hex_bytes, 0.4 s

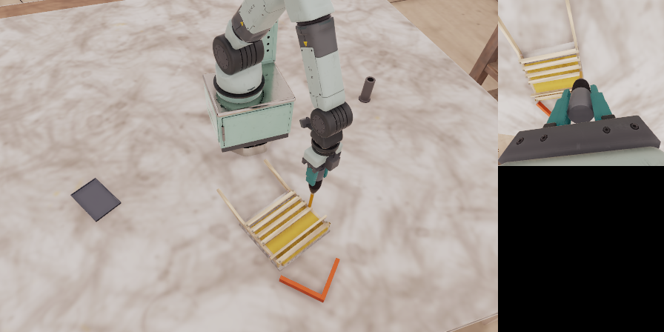R 189 814 613, 0 100 1, 78 0 62, 36. Camera 1010, 0 78 62, 100 0 0

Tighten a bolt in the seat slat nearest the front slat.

80283385D800800800FF6
